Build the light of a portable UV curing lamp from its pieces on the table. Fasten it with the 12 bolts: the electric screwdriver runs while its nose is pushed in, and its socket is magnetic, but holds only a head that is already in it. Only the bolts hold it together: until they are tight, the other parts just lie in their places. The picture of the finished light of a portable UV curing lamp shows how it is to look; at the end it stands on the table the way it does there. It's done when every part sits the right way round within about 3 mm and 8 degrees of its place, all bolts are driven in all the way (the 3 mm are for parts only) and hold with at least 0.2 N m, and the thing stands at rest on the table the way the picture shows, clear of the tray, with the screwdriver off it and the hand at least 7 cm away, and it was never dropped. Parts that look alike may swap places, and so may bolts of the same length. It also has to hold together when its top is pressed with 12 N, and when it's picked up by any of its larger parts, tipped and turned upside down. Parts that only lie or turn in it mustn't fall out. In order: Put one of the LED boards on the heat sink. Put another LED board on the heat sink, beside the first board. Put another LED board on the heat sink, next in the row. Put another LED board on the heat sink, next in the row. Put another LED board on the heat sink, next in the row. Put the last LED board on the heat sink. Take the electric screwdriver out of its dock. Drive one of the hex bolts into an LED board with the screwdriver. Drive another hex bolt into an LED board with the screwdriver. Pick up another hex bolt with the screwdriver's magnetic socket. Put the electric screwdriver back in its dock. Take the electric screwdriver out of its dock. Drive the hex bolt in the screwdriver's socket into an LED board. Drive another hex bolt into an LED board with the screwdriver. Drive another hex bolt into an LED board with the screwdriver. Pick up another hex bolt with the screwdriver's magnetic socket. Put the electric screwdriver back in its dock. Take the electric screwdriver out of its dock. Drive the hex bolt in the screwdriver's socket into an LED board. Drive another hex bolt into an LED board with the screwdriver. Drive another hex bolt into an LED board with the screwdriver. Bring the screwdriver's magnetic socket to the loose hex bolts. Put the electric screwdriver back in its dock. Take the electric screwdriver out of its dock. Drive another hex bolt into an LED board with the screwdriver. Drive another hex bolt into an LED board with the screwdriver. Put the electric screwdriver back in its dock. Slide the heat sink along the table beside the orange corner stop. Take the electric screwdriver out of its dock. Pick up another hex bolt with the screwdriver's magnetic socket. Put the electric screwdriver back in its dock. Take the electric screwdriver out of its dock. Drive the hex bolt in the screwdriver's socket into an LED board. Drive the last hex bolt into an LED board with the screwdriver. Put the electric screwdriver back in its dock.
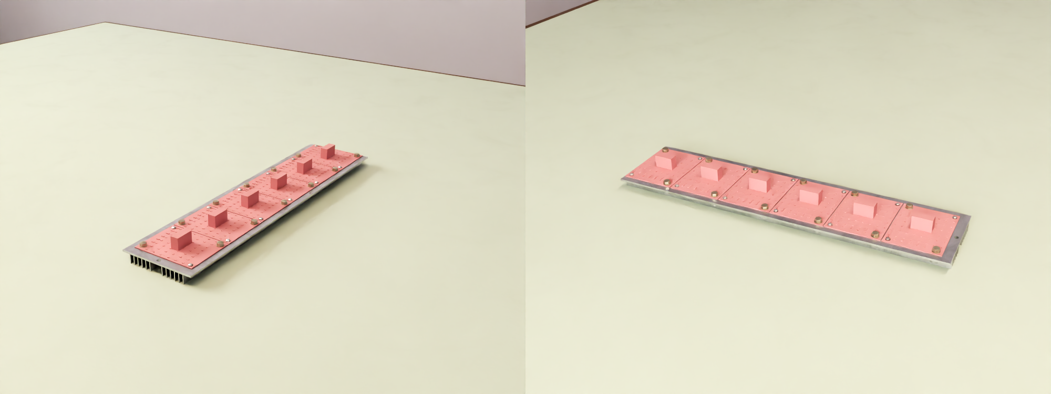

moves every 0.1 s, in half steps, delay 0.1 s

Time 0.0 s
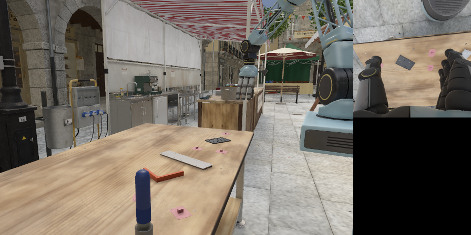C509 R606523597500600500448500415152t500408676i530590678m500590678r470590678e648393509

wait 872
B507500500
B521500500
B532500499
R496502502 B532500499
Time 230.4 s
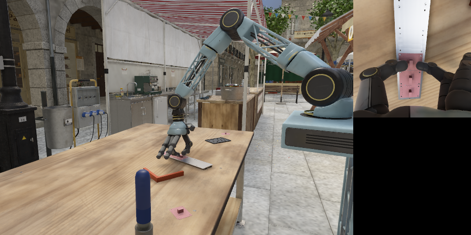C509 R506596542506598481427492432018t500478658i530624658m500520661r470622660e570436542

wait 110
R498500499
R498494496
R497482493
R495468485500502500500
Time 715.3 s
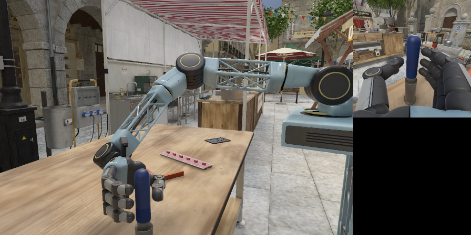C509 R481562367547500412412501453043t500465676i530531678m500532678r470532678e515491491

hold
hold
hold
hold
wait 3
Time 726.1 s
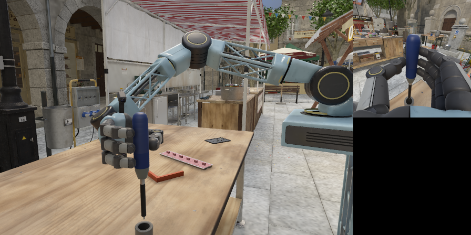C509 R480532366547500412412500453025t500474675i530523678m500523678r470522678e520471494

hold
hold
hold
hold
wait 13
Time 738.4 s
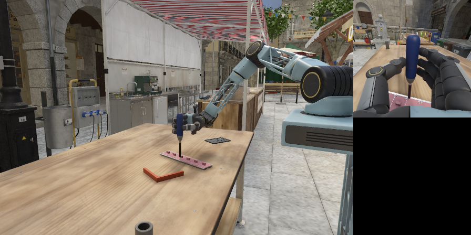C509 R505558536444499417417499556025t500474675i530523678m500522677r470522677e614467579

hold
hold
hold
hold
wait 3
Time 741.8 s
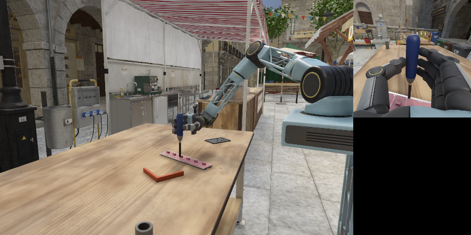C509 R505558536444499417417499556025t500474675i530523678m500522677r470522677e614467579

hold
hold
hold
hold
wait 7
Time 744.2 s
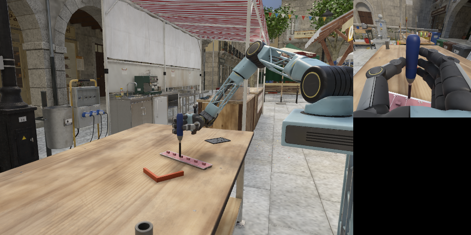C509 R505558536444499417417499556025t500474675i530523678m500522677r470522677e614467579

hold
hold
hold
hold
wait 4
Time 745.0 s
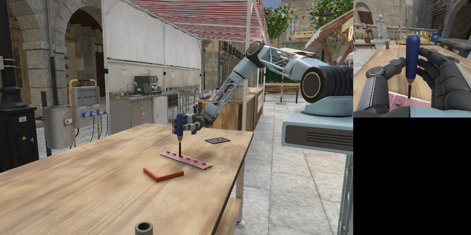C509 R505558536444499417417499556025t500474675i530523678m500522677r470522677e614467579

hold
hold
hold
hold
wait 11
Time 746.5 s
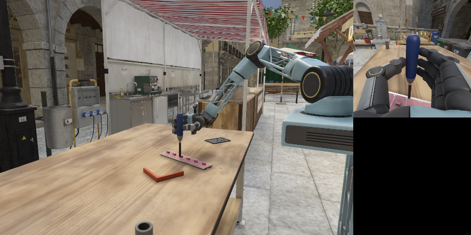C509 R505558536444499417417499556025t500474675i530523678m500522677r470522677e614467579

hold
hold
hold
hold
hold
Rr500487495
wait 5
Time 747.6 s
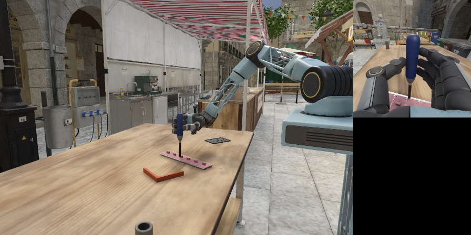C509 R505558536444499417417499556025t500474675i530523678m500522677r470522677e614467579

R499502497
R499504497
R500506500
R500506500
R501506498
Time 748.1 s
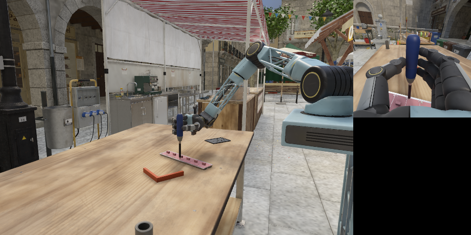C509 R505559536444499417417499556025t500474675i530523678m500522677r470522677e614468579

R501504498
R500498500
hold
hold
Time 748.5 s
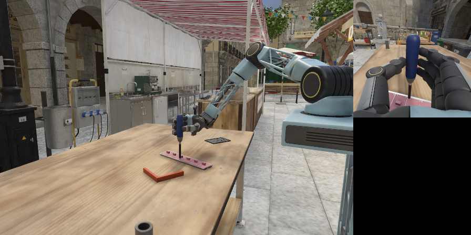C509 R505559536444499417417499556025t500474675i530523678m500522677r470522677e614468580

hold
hold
hold
hold
Rr500487496
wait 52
R500496500
hold
R501496498
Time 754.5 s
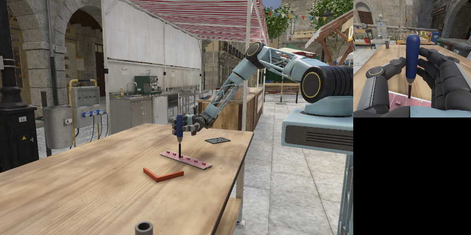C509 R505559536444499417417499556025t500474675i530523678m500522677r470522677e614468579

hold
R501500498
R501504498
R500506500
R502504501
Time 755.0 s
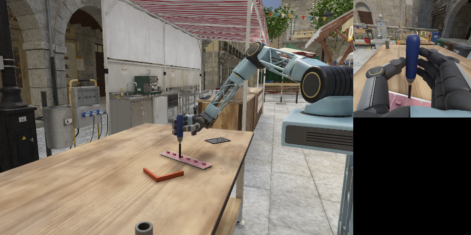C509 R505559536444499417417499556025t500474675i530523678m500522677r470522677e614468579

R500504500
hold
R499502497i500487496
hold
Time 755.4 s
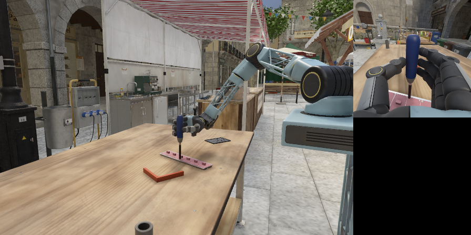C509 R505560536444499417417499556025t500474675i530523678m500522677r470522677e614469580

R500498500
hold
hold
hold
Ri500486496
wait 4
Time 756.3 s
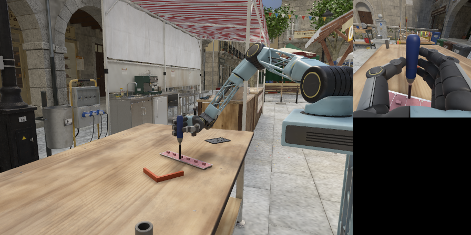C509 R505560536444499417417499556025t500474675i530523678m500522678r470522678e614469580

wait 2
R500500500
R503502499
R503504499
R500506500
R500506500
hold
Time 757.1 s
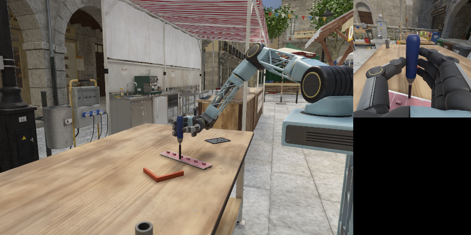C509 R506561536444499417417499556025t500474675i530523678m500522678r470522678e614469580

R500504500i500486495
hold
R500504500
hold
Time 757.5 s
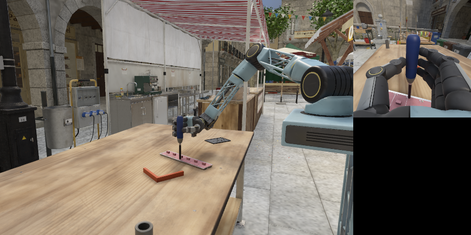C509 R506561536444499417417499556025t500474675i530523678m500522678r470522678e614470580

hold
hold
R500506500
hold
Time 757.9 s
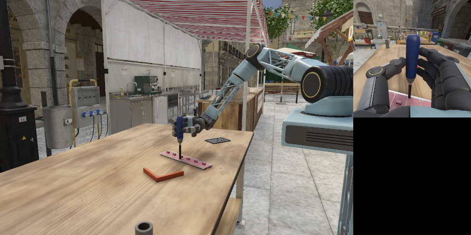C509 R506561536444499417417499556025t500474675i530523678m500522678r470522678e614470580

hold
hold
hold
hold
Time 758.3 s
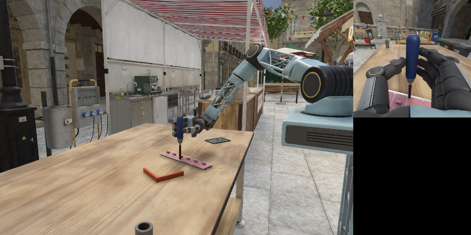C509 R506561536444499417417499556025t500474675i530523678m500522678r470522678e614470580

hold
hold
R501506503
hold
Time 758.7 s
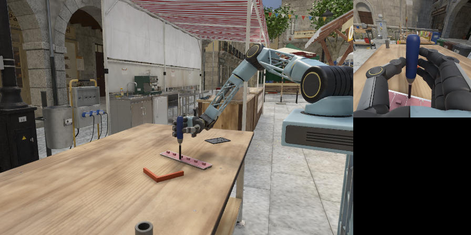C509 R506561536444499417417499556025t500474675i530523678m500522678r470522678e613470580

R500504500
hold
hold
hold
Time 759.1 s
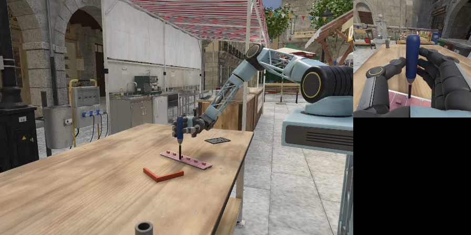C509 R506561536444499417417499556025t500474675i530523678m500522678r470522678e613470580

hold
R500506500
hold
hold
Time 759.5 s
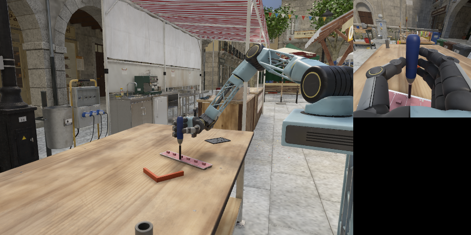C509 R506562536444499417417499556025t500474675i530523678m500522678r470522678e613470580

hold
hold
hold
hold
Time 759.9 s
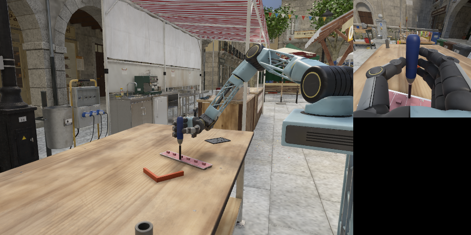C509 R506562536444499417417499556025t500474675i530523678m500522678r470522678e613470580

hold
hold
R499506502t500522492i500483494m500484494r500484494
Rt500520493i500481493m500482493
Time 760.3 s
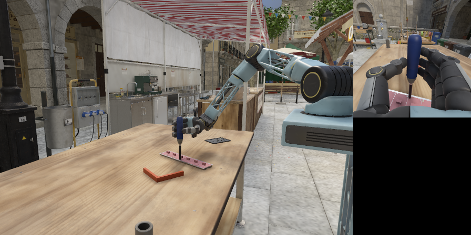C509 R506562536444499417417499556025t500476674i530525679m500524679r470524679e613470580

Rt500522492i500483494m500484494
Rt500524491i500485495m500486495r500486495
hold
hold
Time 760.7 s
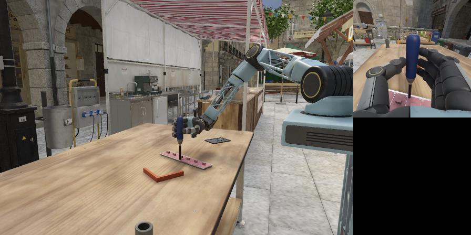C509 R506562536444499417417499556025t500474675i530523678m500522678r470522678e613471580

hold
hold
hold
hold
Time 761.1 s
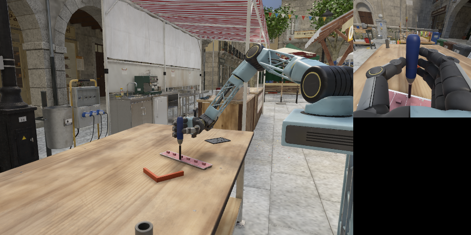C509 R506562536444499417417499556025t500474675i530523678m500522678r470522678e613471580

hold
hold
R500506500
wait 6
Re604588535
hold
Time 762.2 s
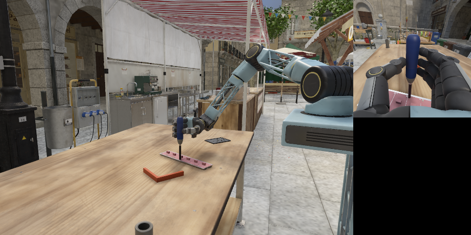C509 R506562536444499417417499556025t500474675i530523678m500522678r470522678e613471580

R503502509
hold
hold
hold
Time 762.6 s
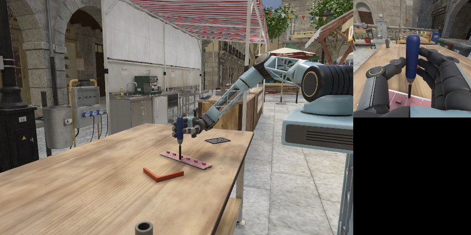C509 R505562535444499417417499556025t500474675i530523678m500522678r470522677e626481585

hold
hold
hold
hold
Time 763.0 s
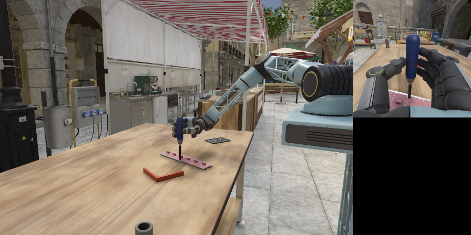C509 R506562536444499417417499556025t500474675i530523678m500522678r470522678e626482585

hold
hold
hold
hold
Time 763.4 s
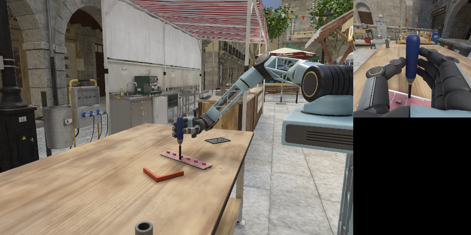C509 R506562536444499417417499556025t500474675i530523678m500522678r470522678e626482585

hold
hold
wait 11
R500500500500500500500
R502496497502500504500
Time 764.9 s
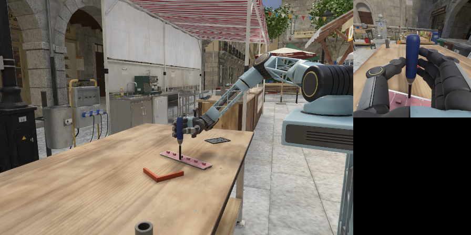C509 R506562536444499417417499556025t500474675i530523678m500522678r470522678e626482585

R508496491507500507500
R517496482514500512500
R529498471520500520500
R535502468526500526500
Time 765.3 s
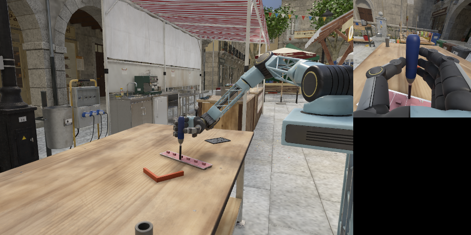C509 R507561534444500417417492556025t500474675i530523678m500522678r470522677e629480585

R536506466527500528500
R529506471523500523500
R523506477518500517500i500485494
R514500485512500510500
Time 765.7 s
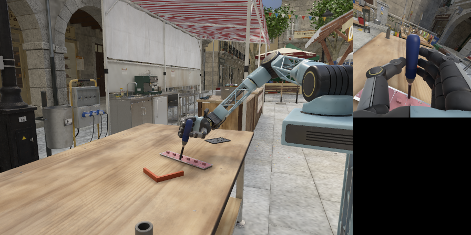C509 R514563527443505418421467552025t500474675i530523678m500522678r470522677e638480585

R506494494
R505484496503500502500i500486495r500487496
R510474492503498502500
R514472490t500525490
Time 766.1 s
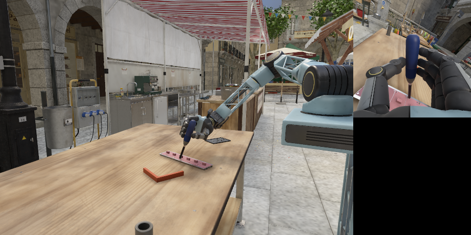C509 R516562525443507418423460550025t500473675i530522678m500522677r470522677e642479584

R510478492
R505488496
hold
hold
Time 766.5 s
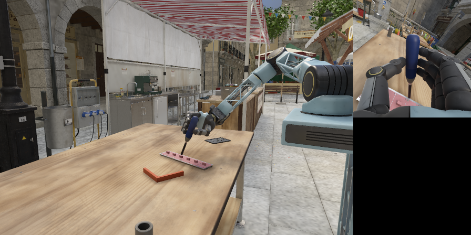C509 R519557523443508418423459549025t500473675i530522678m500522677r470522678e644475583

R500498500
hold
hold
hold
hold
hold
hold
hold
hold
hold
hold
hold
hold
hold
hold
hold
Rm500487496
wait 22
Ri500487496
hold
hold
hold
hold
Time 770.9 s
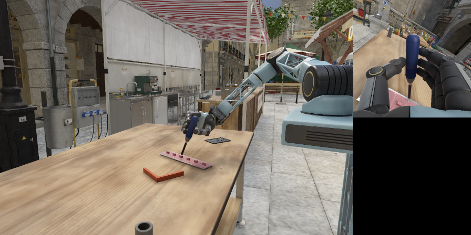C509 R519557523443507418423459549025t500474675i530522678m500522677r470522678e644475583

hold
hold
hold
hold
hold
hold
hold
hold
hold
hold
hold
hold
hold
hold
hold
hold
hold
hold
hold
hold
hold
hold
hold
hold
hold
hold
hold
hold
hold
hold
hold
hold
hold
hold
hold
hold
Rm500488496
hold
hold
hold
hold
hold
hold
hold
hold
hold
hold
hold
hold
hold
hold
hold
hold
hold
hold
hold
hold
hold
hold
hold
hold
hold
hold
Rt500526489
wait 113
R502498501
R502498504
R508494513501502498500
R516490523503504495500
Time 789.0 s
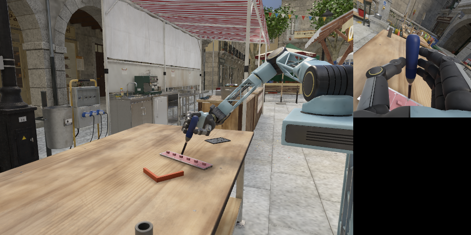C509 R519557524443507418423459549025t500474675i530523678m500522677r470522678e644475583

R524486537507506490500
R528486552510508485500
R529490562513512480500
R529494565517514478500
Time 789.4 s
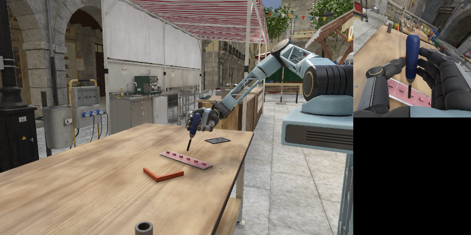C509 R524555533440517422423463552025t500474675i530523678m500522677r470522678e649465580

R526498565519514474500e494406458
R525500564519512472500
R524504566519512472500
R523510570519512472500
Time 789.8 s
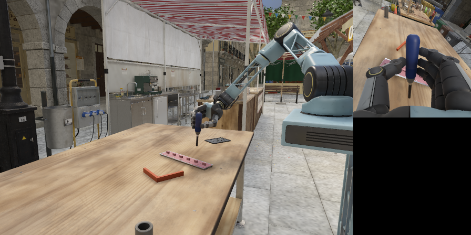C509 R530555547438539432422471555025t500474675i530523678m500522678r470522678e649446572

R525512571519512472500
R525512571520510470500
R529512576520510470500
R530516577518510469500
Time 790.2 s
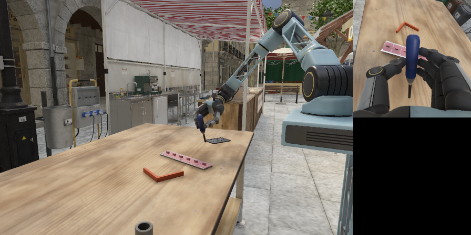C509 R536558563443560444421480559025t500474675i530523678m500522678r470522678e642432564

R535522578518508469500
R536524576520506470500
R534524575519506472500
R532526576517506470500r500486495
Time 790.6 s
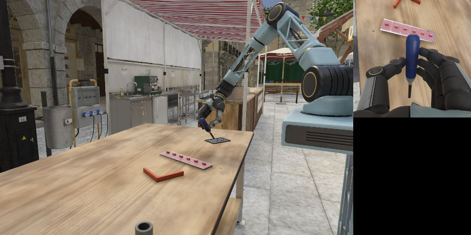C509 R543564581455578456422489562025t500474675i530523678m500522678r470522678e632425558

R530534570517506470500
R530540563516504475500
R533544552512502482500
R529546543509502487500
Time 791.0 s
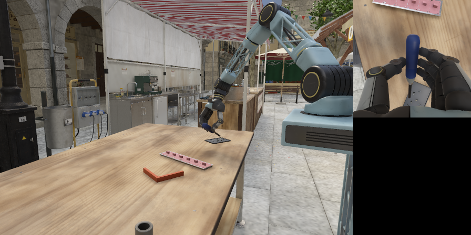C509 R550571595469589467423497564025t500474675i530523678m500522678r470522678e622425557

R519544529505500492500
R510534518503500495500
R506524509
R502512504
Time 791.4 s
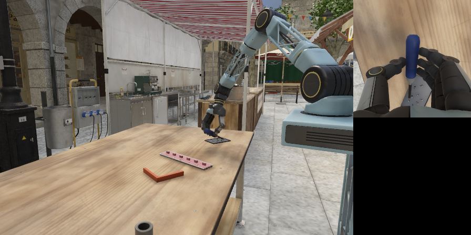C509 R554580601473591469423499564025t500474675i530523678m500522678r470522678e619430561

R502504501
hold
R500498500
hold
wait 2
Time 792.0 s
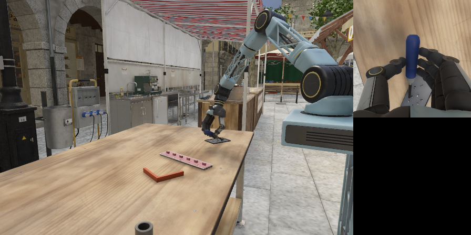C509 R554581602473591469423499564025t500474675i530523678m500522678r470522678e618431562

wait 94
Rr500485494
hold
hold
Rr500486495
hold
hold
hold
hold
hold
hold
hold
hold
hold
hold
hold
hold
hold
hold
hold
hold
hold
hold
hold
hold
hold
hold
hold
hold
hold
hold
hold
R502498501
R503502502
R508506505501498498500
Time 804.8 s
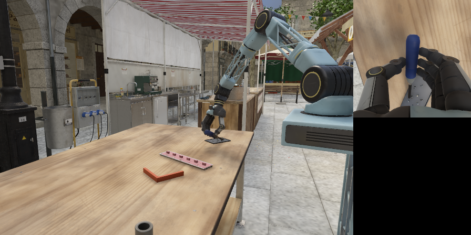C509 R554581602473591469423499564025t500474675i530523678m500522678r470522678e618431562

R512510508
R509508508501498498500
R502504508
R495500508
